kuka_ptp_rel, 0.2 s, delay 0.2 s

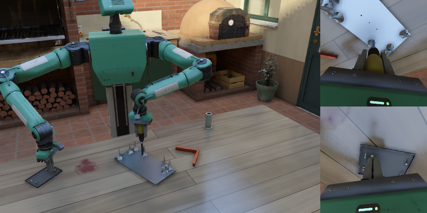R joints 73 63 -105 96 -102 61 152, 535 -417 791, 0 1 -100, 91 -42 0, 2. L joints 83 25 -101 103 79 -77 53, 525 43 904, 1 0 -100, -47 -88 0, 34. Torso joints 685. Base. Camera 1768 -149 1637, -88 21 -42, 24 97 -2

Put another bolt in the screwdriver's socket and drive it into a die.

R: PTP_REL {A1 -1.81, A2 -0.92, A3 3.25, A4 0.68, A5 5.18, A6 -4.87, A7 -3.66}
R: GRIP(0.0)
L: PTP_REL {A1 -0.05, A2 0.00, A3 -0.02, A4 -0.09, A5 -0.03, A6 0.04, A7 -0.08}
L: GRIP(0.4)
